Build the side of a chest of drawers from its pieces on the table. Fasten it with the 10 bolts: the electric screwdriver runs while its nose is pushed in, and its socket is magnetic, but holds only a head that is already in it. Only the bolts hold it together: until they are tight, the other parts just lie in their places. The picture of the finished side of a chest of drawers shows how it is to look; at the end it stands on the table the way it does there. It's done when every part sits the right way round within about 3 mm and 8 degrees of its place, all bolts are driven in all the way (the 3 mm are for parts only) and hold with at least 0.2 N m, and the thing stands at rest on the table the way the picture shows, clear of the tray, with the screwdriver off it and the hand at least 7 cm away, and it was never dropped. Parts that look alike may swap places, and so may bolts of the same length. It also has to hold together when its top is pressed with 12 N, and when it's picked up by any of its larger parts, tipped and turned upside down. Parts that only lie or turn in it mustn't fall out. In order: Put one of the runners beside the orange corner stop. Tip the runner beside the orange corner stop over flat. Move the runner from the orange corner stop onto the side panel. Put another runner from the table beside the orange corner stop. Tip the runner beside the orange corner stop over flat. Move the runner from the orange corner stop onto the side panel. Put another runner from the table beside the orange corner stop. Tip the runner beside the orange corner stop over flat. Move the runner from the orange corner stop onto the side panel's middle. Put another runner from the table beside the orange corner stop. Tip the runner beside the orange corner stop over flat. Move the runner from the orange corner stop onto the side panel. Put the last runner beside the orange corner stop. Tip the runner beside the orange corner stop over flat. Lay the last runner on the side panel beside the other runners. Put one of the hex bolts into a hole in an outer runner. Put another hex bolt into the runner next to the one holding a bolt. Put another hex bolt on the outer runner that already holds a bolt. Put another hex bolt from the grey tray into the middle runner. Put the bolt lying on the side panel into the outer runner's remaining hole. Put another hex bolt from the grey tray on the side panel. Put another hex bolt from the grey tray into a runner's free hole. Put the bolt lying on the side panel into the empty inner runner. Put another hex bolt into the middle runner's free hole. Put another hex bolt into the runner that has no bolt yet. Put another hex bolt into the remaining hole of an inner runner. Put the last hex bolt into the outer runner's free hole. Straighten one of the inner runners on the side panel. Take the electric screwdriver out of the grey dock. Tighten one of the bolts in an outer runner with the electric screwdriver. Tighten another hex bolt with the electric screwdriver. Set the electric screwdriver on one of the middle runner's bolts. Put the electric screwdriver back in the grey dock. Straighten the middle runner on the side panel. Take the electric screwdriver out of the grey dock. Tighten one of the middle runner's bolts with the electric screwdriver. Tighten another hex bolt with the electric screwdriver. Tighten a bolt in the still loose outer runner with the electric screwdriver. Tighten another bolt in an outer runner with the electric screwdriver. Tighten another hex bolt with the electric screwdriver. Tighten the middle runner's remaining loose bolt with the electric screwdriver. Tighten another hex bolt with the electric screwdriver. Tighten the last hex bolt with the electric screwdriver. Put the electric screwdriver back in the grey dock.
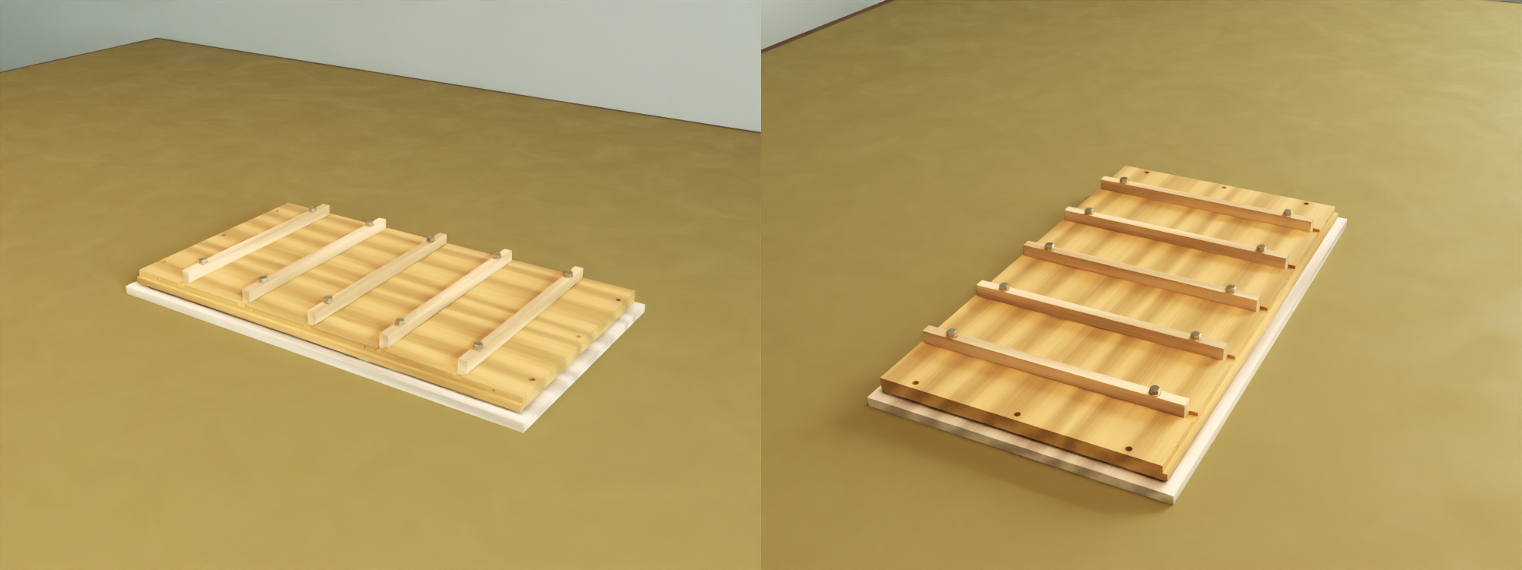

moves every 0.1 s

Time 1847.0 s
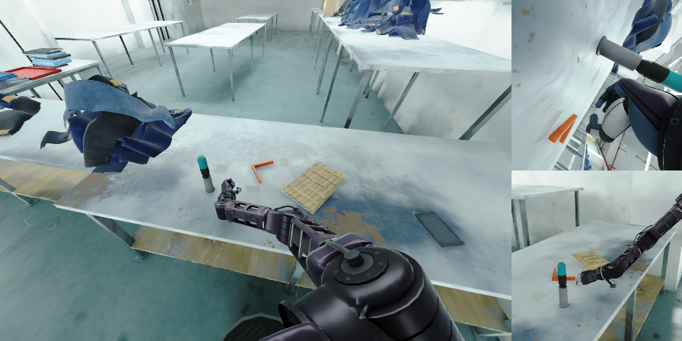C545 R478658382558538572420510560006t514526590i515553592m505537563r492534555l482533550e526614307 E466544

hold
hold
hold
hold
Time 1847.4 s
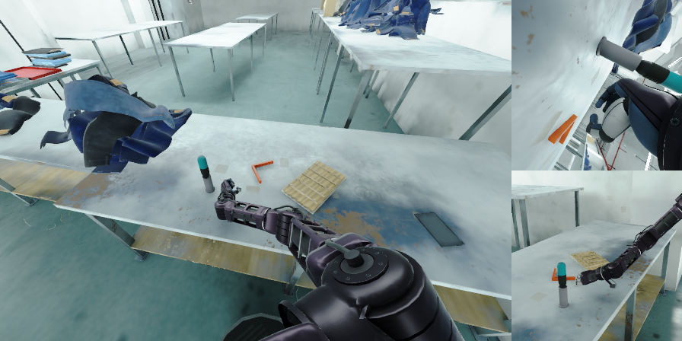C545 R478658382558538572420510560006t514526590i515553592m505537563r492534555l482533550e526614307 E466544

hold
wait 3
R501499499500501501500
R505499500500503503500
R510499500500505506500
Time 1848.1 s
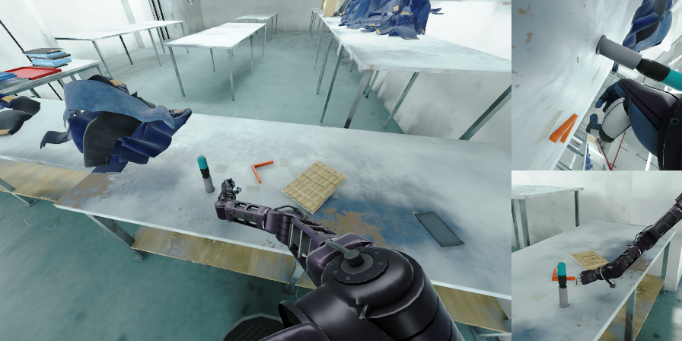C545 R479658383559539571421509561006t514526590i515553592m505537563r492534555l482533550e526614307 E466544

R515499501501508508500
R519499502501510510500
R523499502500512512500
R525499502500513513500
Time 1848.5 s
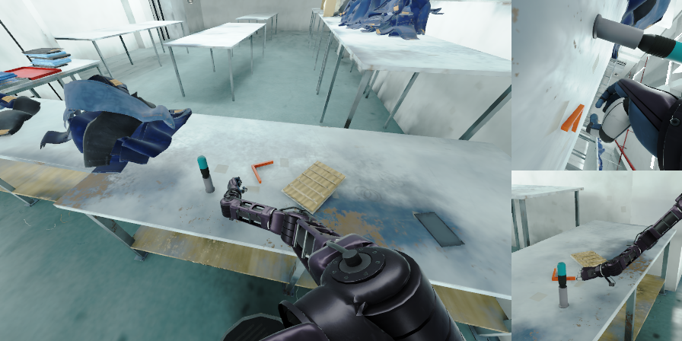C545 R487658383562547563430498571006t514526590i515553592m505537563r492534555l482533550e531614306 E466544

R525499502501513514500
R525498502501513514500
R525498501500513513500
R525498501500513513500
